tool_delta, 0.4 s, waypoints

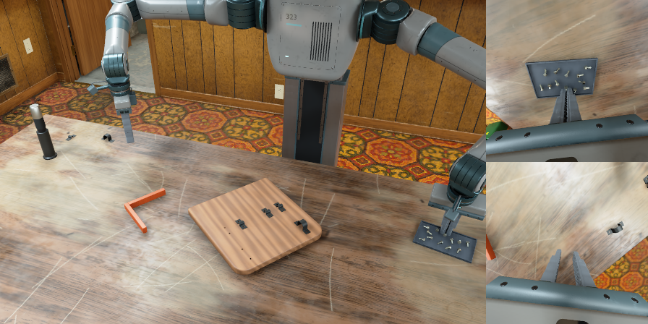R -402 774 1281, 1 100 0, -28 0 96, 30. L 549 839 876, 14 95 28, -89 0 45, 3. Base. Camera 857, -1 57 82, 100 1 0

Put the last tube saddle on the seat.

R568618508499500568500 L500500501500500500498 B500500500
